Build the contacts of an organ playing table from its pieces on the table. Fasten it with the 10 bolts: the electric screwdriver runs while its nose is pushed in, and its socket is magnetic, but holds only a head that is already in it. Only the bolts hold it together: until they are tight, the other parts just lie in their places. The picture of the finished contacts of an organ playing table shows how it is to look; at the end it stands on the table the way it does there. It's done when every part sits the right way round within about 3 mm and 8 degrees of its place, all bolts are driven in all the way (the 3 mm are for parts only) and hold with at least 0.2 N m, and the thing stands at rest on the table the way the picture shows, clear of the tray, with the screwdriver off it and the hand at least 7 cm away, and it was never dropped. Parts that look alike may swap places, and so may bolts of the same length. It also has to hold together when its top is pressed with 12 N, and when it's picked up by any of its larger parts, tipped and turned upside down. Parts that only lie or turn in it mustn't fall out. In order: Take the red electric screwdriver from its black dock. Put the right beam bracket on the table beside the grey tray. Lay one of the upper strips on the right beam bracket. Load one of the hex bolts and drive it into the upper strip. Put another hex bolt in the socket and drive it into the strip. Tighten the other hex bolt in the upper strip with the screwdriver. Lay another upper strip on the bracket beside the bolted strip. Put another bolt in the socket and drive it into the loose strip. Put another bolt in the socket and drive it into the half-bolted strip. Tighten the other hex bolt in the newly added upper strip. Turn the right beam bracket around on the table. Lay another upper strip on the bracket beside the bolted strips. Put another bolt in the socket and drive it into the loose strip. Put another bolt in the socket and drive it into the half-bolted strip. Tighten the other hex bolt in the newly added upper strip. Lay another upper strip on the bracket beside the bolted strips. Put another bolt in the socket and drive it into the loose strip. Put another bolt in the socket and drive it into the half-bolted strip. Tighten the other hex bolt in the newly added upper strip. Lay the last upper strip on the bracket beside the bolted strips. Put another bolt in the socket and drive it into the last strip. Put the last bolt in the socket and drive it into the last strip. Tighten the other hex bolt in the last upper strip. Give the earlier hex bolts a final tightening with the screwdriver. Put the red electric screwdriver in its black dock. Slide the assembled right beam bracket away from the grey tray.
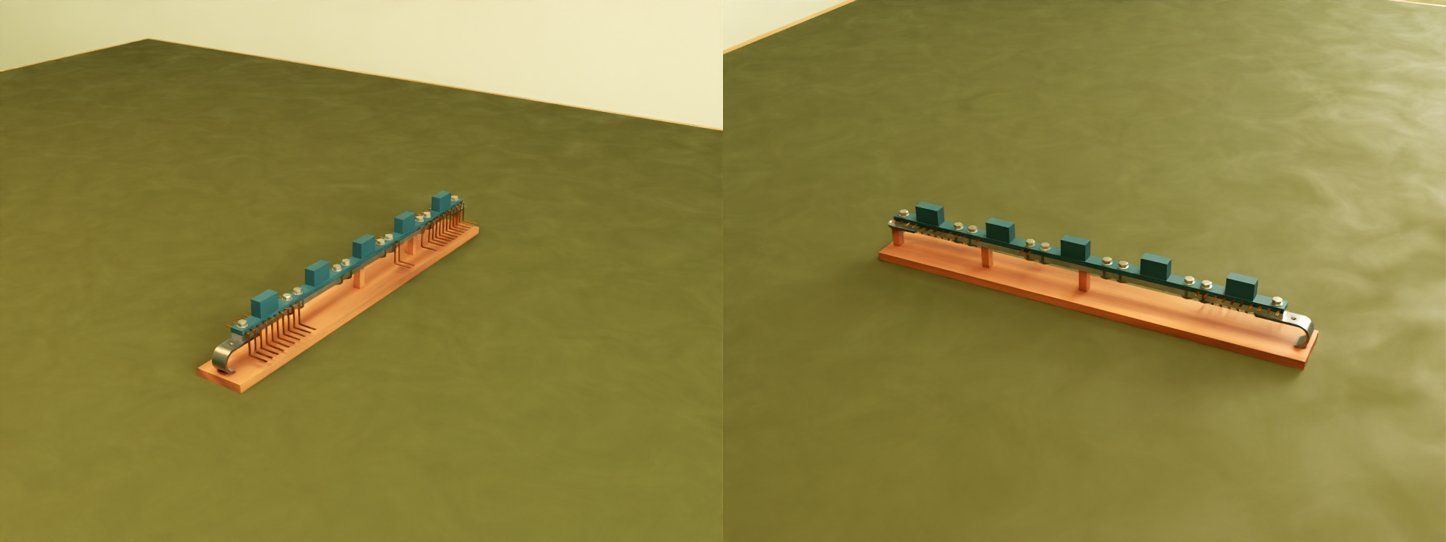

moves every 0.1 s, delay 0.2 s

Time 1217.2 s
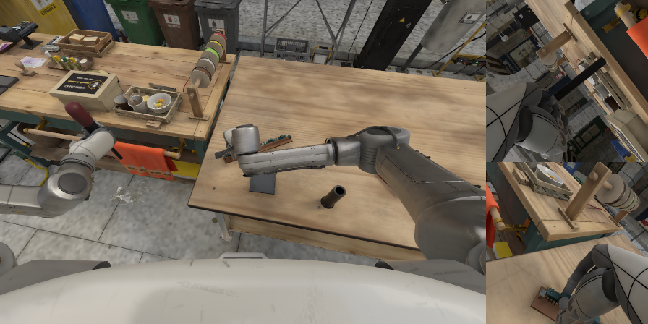C558 R490661359501600501463499593000t518541623i519560624m507548570r489545562e586598317 L387612348431506572428489431000t523432613i522455568m506457569r489459563e350540268 E500558

Rt498506498
Rt498506498
Rt498506498i501495498
Rt498506498
Rt498506498
Rt498505498
Rt498505498
Rt498505498
Rt498505498
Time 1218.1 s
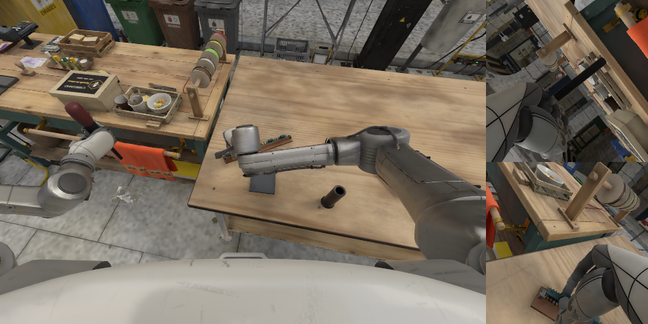C558 R490661359501600501463499593000t518541623i519561624m507548570r489545562e586598317 L387612348431506572428489431000t523432613i522455568m506457569r489459563e350540268 E500558

Rt498505498
Rt498506498
Rt498506498
Rt498505498
R501499499500501500500t498505498 Lr500497497
R501500499t498506498
R501501499500501500500t498506498
R501502499500501500500t498505498
